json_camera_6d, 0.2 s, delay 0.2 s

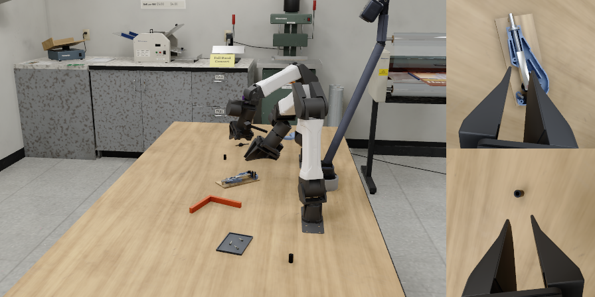R 44 -51 2107, -30 77 56, 91 7 40, 24. L 93 32 1835, -56 77 31, -14 -46 88, 22. Camera 693, 0 -95 -30
{"right": {"position": [0.044, -0.051, 2.107], "rotation": [-0.271, -0.631, 0.727, 0.914, 0.069, 0.401], "gripper": 0.024}, "left": {"position": [0.093, 0.032, 1.835], "rotation": [-0.815, -0.452, -0.362, -0.137, -0.458, 0.878], "gripper": 0.022}}

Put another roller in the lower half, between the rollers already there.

{"right": {"position": [0.020, -0.023, 2.129], "rotation": [-0.277, -0.777, 0.565, 0.925, -0.055, 0.377], "gripper": 0.024}, "left": {"position": [0.072, 0.017, 1.755], "rotation": [-0.828, -0.097, -0.552, -0.402, -0.585, 0.705], "gripper": 0.028}}
